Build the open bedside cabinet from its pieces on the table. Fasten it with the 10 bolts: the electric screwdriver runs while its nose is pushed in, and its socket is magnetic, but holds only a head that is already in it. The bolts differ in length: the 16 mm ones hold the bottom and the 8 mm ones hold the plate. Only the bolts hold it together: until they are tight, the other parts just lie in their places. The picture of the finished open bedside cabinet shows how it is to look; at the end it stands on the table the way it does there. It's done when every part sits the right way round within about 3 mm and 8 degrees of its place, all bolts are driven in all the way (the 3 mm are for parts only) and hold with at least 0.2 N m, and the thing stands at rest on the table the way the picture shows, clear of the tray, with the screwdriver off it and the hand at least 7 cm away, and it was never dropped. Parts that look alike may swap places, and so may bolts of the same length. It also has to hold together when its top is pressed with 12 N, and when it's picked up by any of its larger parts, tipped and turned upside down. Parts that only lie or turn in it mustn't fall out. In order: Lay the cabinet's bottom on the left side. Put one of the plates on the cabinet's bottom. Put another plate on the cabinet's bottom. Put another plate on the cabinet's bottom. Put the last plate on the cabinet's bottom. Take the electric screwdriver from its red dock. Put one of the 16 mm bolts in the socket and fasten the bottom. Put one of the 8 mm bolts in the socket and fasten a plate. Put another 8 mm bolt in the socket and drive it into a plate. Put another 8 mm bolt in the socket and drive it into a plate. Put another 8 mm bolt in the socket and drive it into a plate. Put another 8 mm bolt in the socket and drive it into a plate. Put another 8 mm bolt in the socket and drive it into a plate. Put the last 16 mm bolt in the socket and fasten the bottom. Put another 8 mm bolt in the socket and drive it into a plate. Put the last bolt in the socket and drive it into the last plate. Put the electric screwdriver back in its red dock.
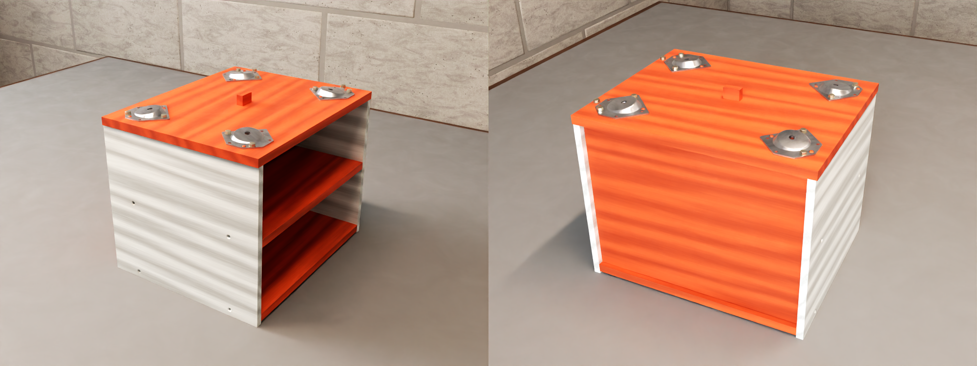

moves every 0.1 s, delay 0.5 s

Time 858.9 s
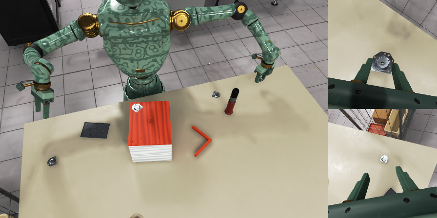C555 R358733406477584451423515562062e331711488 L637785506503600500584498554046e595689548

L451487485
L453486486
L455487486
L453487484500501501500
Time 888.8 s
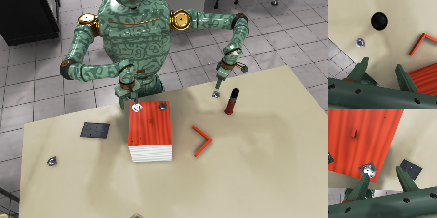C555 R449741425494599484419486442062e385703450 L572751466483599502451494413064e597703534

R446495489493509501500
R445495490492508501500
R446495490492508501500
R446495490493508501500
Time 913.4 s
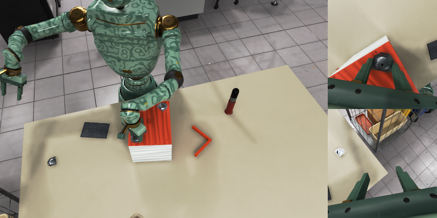C555 R313733432467585458406472518062e310709519 L465752387501600502426499567045e509715444

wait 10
L500500501
hold
L500501501
hold
hold
L500500500
hold
L500501500
hold
L499500500
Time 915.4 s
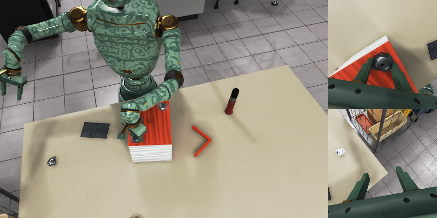C555 R313733432467585458406472518062e310709519 L465753387501600502426499567045e509715444

L499500501
L500500502
hold
L501500501
L502500500
L501500500500500499500
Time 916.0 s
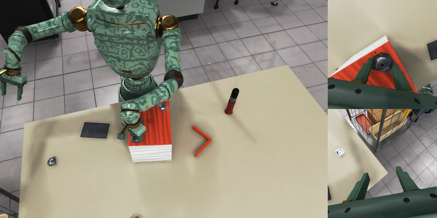C555 R313733432467585458406472518062e310709519 L464753387501600502426499567045e508715444

hold
L500500500
hold
hold
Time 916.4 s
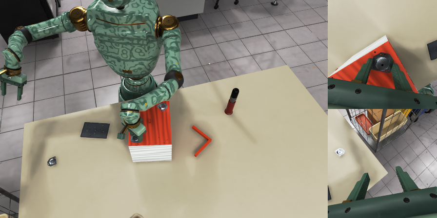C555 R313733432467585458406472518062e309709519 L465753387501600502426499567045e509716444

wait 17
L500499500
hold
hold
hold
hold
hold
L500500500
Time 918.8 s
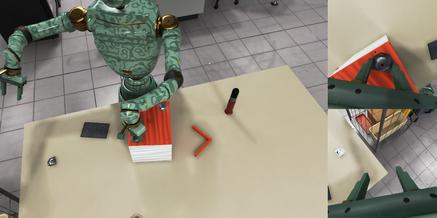C555 R313733432467585458406472518062e310709519 L465753387502600502426500567045e508715444

hold
hold
hold
hold
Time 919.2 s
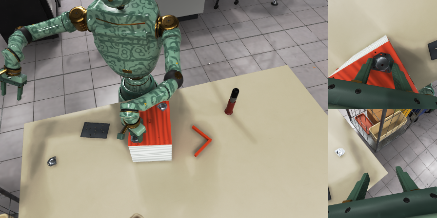C555 R313733432467585458406472518062e310709519 L465753387502600502426500567045e508715444

L500499501
hold
hold
hold
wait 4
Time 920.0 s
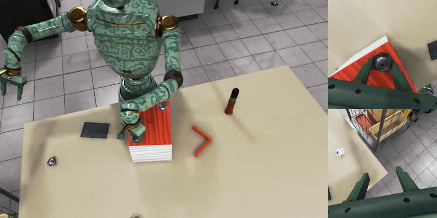C555 R313733432467585458406472518062e310709519 L465753387502600502426500567045e508715444

hold
hold
hold
L500499500500500500515
L501499500500500500504
hold
hold
L500500501500500500505
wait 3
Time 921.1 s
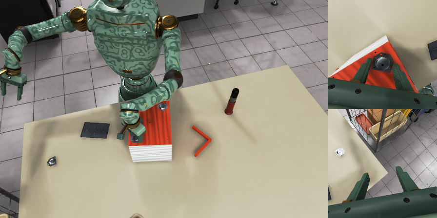C555 R313733432467585458406472518062e310709519 L465753387502600502426500567049e508715444

L500499500500500500504
hold
L500499501
hold
hold
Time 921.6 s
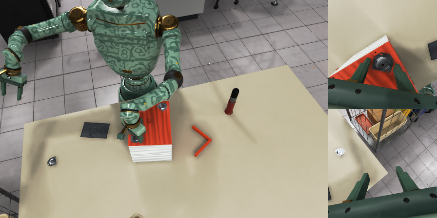C555 R313733432467585458406472518062e310709519 L465753387502600502426500567054e508715444

hold
hold
hold
hold
hold
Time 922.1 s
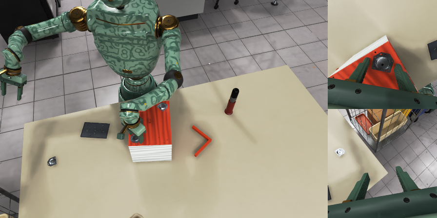C555 R313733432467585458406472518062e310709519 L465753387502600502426500567058e508715444

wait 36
R499502501499503498505 L501494500
R497508502497509494500 L503484500
R494515503495515490500 L510476501499499500504
R492520504494522485497 L521473504496496499500
R492522504493528482500 L535476505493492499500
R493521504492530481500 L546483504491488498500
R493521504493532481500 L553488503489485498500
R494519504494532481500 L554490503488484498500
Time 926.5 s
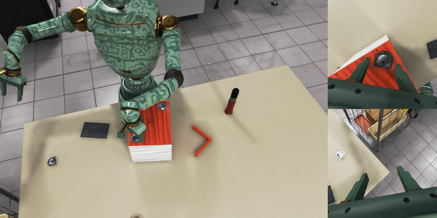C555 R312736433469586459407480530067e309710521 L466747387502600501425501567062e510712443

R495518503495532482500 L552491501487483499500
R495518503495532482500 L552491501486483500500
R495519503496532482500 L552492502486483501500
R493519502497533482500 L554491504485484501500
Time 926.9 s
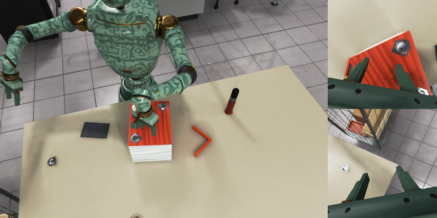C555 R309746434476590462428510569064e309711524 L485739389505599488416511553062e529710447

R494518501498533483500 L552492505486486502500
R494518502499533483500 L550491506487487502500
R494518503500533483500 L544491506490489502500
R493519503500534484500 L533492505493493501500
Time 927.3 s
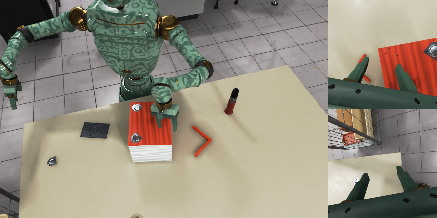C555 R306754434484593466474529592064e309712525 L507735390511595469406519526062e548711457

R493520502501534484500 L521494503496496501500
R492521502502534484500
R492521502503533485500 L502499500
R492522503504532486500
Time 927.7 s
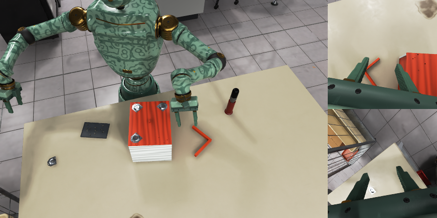C555 R303762435493595470529530591064e309714524 L528731393516588454402520504062e563711471

R492520503503528489500
R495516503503521492500
R497510502502514495500
R499504501 L500500501
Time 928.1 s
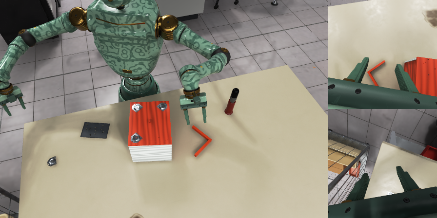C555 R299771435502597475575515564064e310717522 L534730394516586452402519500062e566710475

R500500501500501499500
hold
hold
R500500500
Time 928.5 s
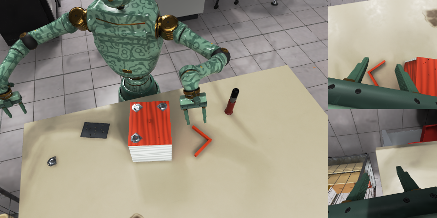C555 R297778436507597478593501536064e311719520 L534730394517586452402519500062e566710475

B500500502
B500498510
B501496524
B502493539
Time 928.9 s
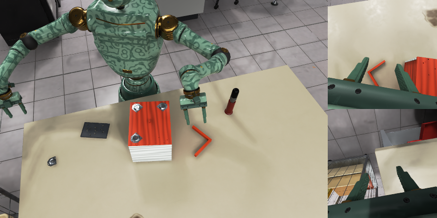C555 R297778436508597478594500535064e311720520 L534730394517586452402519500062e566710475

B503491552
B503489563
B503488568
B504488572
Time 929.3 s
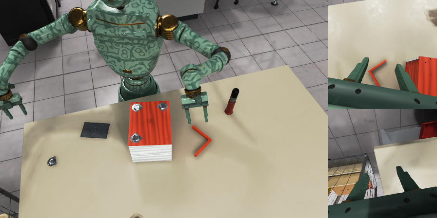C555 R300778431509597478592500539064e312720515 L538730398518586453402519496062e568710479

B504488571
B503489565
B503490557
B502492545
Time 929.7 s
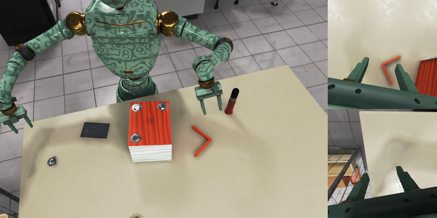C555 R318778406513597480584500554064e315720491 L559730415526586457404519479062e574710501

B501494531
B501497517
hold
hold
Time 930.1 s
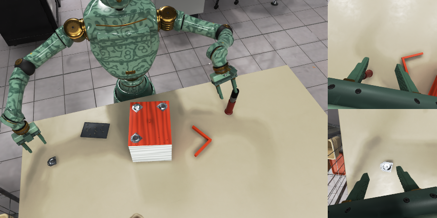C555 R344778383516597483572500570064e325720465 L578730439534586462410519461062e576710525

hold
hold
hold
hold
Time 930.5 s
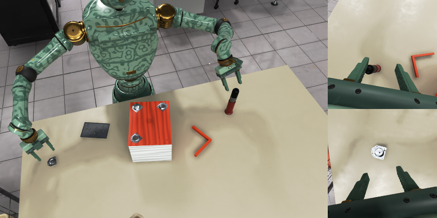C555 R352778377517597484567500574064e328720458 L583730447536586464412519456062e576710533

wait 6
R497499502
R491497505500501500500
R489496506
R493498504500501500500
R498500502
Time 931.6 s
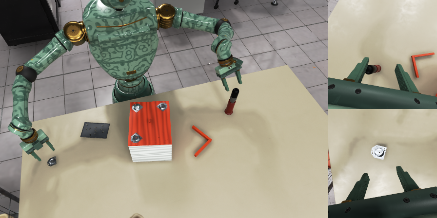C555 R352778377517597484568500574064e328720458 L583730447536586465412519456062e576710533

hold
hold
hold
hold
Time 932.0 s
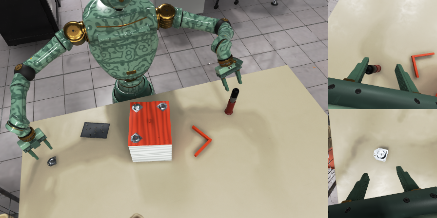C555 R349778379517597484568500573064e326718460 L583730447536586464412519456062e576710533

R500499500
hold
hold
hold
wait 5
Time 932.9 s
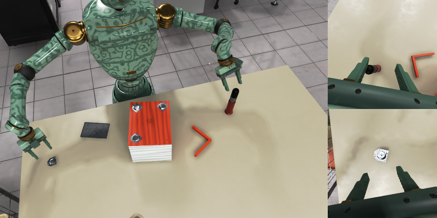C555 R349778379517597484569500573064e326718460 L583730447536586465412519456062e576710533

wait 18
R500502500500497501500
R501506500500490504500
R502510500500481506500
R503513501500472508500
R502515501501466510500
R501516500502463510500
R501516500502462509500
R501516500503462508500
